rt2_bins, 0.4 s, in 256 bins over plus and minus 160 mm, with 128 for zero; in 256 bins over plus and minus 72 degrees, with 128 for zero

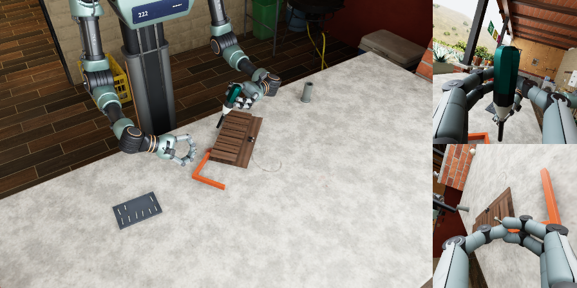R 513 -107 99, 29 84 -47, 38 -55 -75, 0, tips 0 -5 128, 12 5 130, -12 4 130. L 522 51 286, 24 -93 28, -95 -17 26, 27, tips 0 23 145, 12 -21 147, -12 -21 146. Base. Camera 1252 -496 964, -59 39 -70, 55 84 0

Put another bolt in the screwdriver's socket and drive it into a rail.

0 132 149 125 130 122 129 254 128 129 127 128 126 127 128 127 127 150 98 133 120 123 124 231 128 128 128 128 128 128 128 128 128 128 128 128
